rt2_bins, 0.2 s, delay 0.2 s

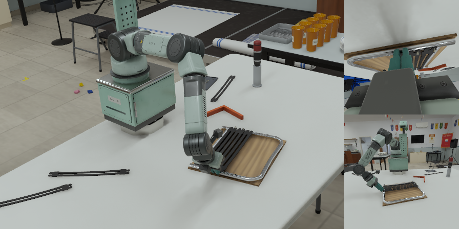R 497 -120 35, -14 57 -81, -97 -23 1, 6. Camera 1361 -1194 1006, -62 63 -47, 74 67 -8

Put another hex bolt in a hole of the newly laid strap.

0 128 128 126 128 128 128 246
